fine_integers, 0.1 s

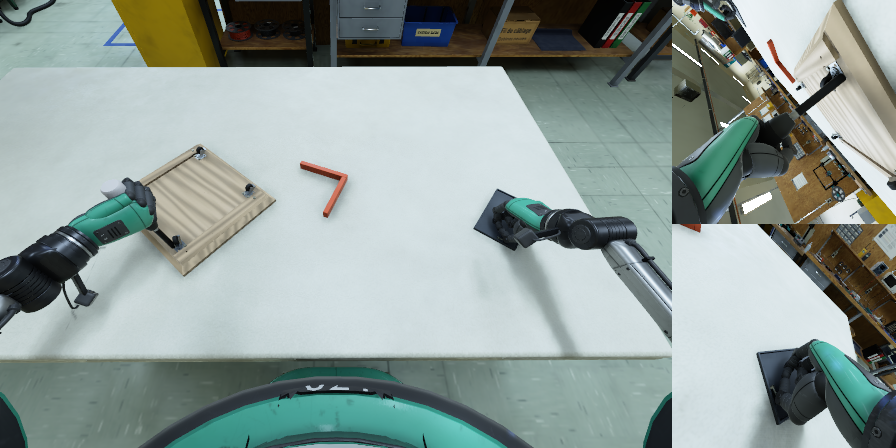R 457 -379 -3, 8 1 -100, 99 15 8, 0, tips 18 42 104, 20 53 106, 7 44 63, -10 42 56, -22 42 51. L 461 375 148, 96 26 -11, -25 96 11, 0, tips 35 -64 102, 20 -39 66, 5 -37 67, -9 -33 62, -22 -32 59. Base. Head 0 52. Camera 109 0 562, 55 0 -84, 0 -100 0
45678,-37941,-345,20100,23445,959,0,1787,4163,10418,1987,5310,10576,669,4439,6315,-975,4157,5624,-2157,4152,5112,46122,37482,14753,-1251,16813,2859,0,3451,-6425,10217,2007,-3872,6638,526,-3701,6658,-915,-3341,6193,-2234,-3214,5923,0,0,0,12,9076

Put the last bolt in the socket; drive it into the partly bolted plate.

45667,-37938,-762,20123,23472,909,0,1799,4425,10357,2020,5021,10484,671,4441,6330,-1059,4338,5543,-2130,4162,5103,46126,37488,14388,-1251,16737,2883,0,3452,-6557,10226,2102,-4664,5718,516,-4495,6150,-997,-4166,5533,-2222,-4026,4844,1,9,1,27,9076
